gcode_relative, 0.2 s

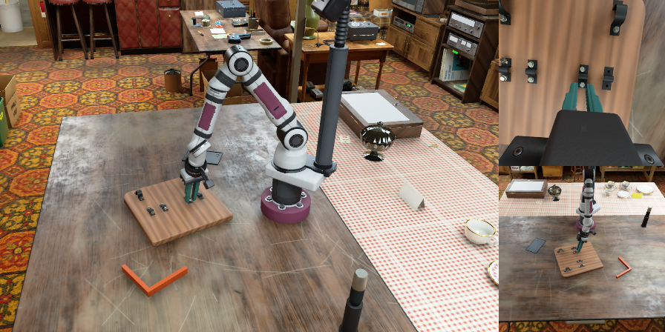R 177 -271 45, -12 -26 -96, -89 45 -1, 13. Camera 1142 506 932, -74 -42 -52, -51 86 3

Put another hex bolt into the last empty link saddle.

G91 G1 X0.4 Y-7.6 Z16.8 A-0.4 B0.3 C1.0 S13.3
